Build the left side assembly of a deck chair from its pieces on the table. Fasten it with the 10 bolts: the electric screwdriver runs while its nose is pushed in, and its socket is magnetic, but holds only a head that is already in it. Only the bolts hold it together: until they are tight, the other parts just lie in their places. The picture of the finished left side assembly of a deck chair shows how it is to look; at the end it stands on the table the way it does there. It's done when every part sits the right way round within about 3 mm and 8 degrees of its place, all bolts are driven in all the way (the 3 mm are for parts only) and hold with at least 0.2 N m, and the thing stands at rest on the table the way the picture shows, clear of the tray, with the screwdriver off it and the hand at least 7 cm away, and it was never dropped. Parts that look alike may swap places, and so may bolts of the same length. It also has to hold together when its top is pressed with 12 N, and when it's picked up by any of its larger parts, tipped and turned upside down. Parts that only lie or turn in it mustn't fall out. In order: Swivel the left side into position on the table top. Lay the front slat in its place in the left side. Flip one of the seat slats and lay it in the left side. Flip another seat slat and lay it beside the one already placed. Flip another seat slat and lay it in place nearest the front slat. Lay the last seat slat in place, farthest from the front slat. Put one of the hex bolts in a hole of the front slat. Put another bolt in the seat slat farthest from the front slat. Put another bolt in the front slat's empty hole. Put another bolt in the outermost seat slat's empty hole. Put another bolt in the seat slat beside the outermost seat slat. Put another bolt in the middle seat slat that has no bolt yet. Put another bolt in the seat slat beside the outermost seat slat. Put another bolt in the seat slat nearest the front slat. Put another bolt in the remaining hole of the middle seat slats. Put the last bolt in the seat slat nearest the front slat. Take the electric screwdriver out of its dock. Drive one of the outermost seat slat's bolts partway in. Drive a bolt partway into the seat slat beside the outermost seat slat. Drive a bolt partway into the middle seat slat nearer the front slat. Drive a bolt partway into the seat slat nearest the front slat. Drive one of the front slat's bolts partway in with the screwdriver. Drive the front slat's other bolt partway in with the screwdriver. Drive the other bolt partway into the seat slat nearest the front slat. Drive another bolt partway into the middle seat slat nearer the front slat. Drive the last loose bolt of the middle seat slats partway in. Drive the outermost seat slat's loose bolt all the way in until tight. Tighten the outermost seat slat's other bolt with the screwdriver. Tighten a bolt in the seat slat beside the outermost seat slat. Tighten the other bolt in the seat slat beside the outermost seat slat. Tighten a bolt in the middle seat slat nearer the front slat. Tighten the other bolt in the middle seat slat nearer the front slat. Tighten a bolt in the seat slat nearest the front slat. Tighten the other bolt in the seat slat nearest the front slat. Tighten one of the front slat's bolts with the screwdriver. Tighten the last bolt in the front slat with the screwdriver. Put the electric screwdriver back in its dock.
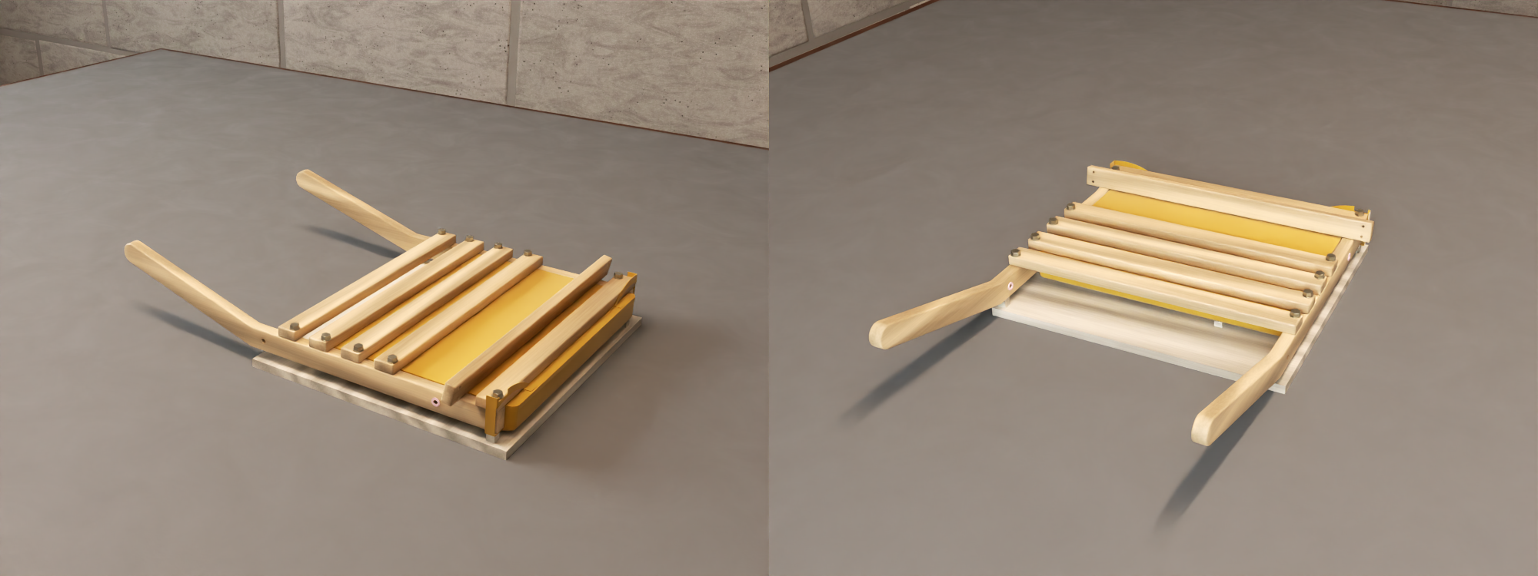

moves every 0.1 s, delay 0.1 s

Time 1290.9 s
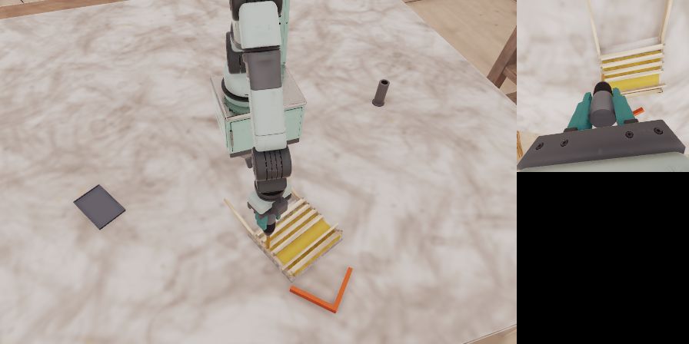C552 R507706370500600501576499565036e498585421

R499499499500500501500
R499502498
R497506497
R498505498
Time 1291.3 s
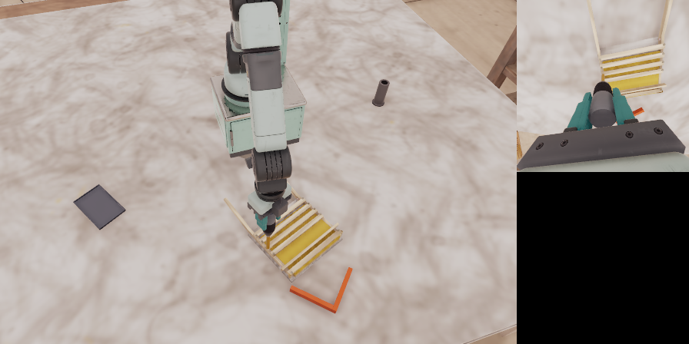C552 R507707369500600502576499565036e498586420

R500499501
R501496502
hold
hold
